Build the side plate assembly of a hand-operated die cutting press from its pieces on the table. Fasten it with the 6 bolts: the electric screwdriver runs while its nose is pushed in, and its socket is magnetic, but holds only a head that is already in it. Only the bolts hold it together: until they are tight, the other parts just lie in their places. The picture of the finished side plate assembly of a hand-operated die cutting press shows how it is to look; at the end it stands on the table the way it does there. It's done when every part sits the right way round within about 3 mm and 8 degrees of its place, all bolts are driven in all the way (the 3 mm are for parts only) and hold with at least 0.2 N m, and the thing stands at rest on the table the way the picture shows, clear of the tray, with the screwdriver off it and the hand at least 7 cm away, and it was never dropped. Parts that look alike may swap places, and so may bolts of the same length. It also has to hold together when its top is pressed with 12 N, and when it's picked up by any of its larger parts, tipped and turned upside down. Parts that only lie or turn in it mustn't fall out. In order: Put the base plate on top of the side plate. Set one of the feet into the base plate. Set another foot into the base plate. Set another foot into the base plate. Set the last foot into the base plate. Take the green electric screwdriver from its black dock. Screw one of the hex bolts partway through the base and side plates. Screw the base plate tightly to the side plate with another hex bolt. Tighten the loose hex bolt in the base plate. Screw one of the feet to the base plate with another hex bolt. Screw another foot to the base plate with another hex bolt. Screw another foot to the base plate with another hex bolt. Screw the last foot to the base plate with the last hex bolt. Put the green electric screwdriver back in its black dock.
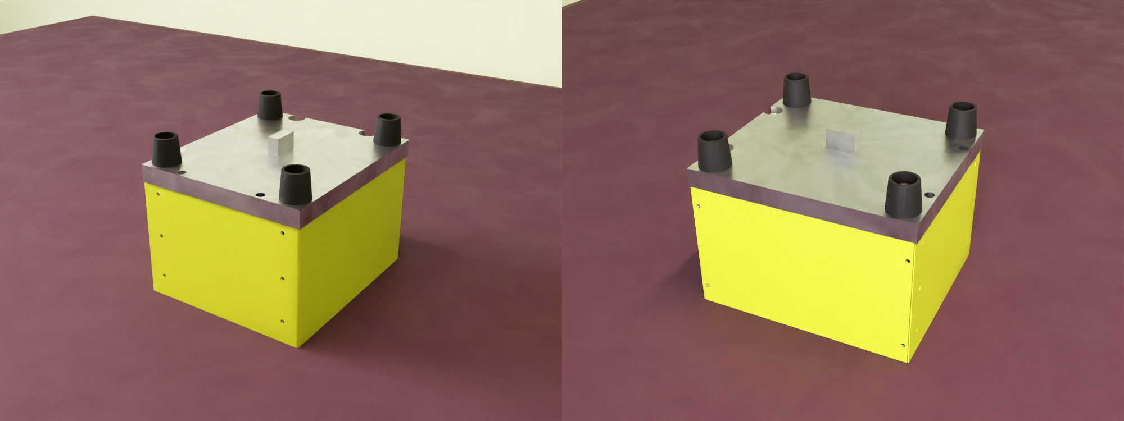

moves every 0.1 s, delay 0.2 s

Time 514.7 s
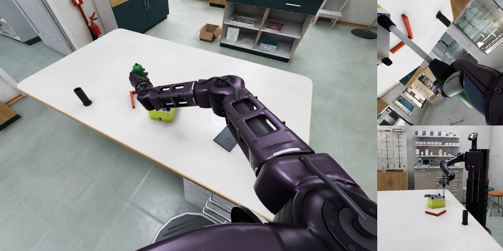C553 R453600394521511597403510520000t512537600i517538603m505528599r490538602l476540590e524567324 E482554

R500499499
hold
hold
hold
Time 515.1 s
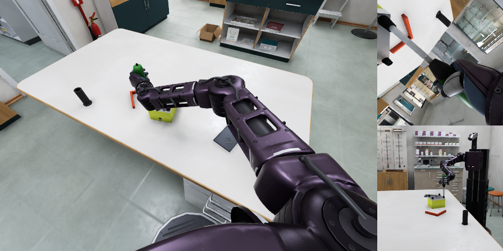C553 R453600394521511597403510520000t512537600i517538603m505528599r490538602l475541591e524567325 E482554

Rl499497499
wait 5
R499501499
R499503499
R500504498
R500504498
hold
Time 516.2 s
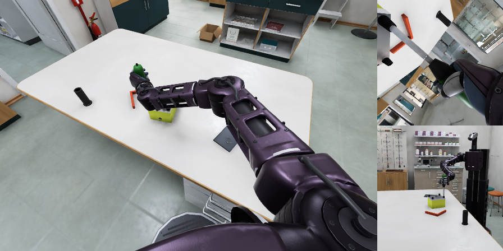C553 R453601394521511597403510520000t512537600i517538603m505528599r490538602l476541591e524568325 E482554

hold
hold
hold
hold
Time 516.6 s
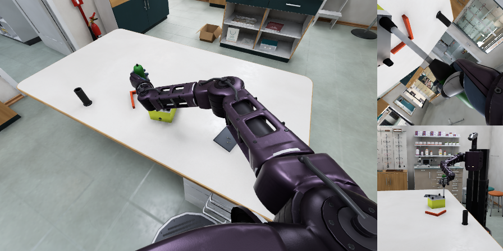C553 R453601394521512597403510520000t512537600i517538603m505528599r490538602l475541591e524568325 E482554

hold
R499503498
R499503499
Rl500497499
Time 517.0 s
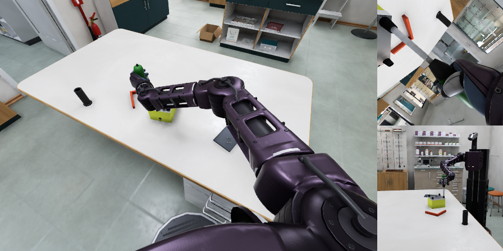C553 R453601394521512597403510520000t512537600i517538603m505528599r490538602l475541591e524568325 E482554

hold
hold
hold
Rl499498500
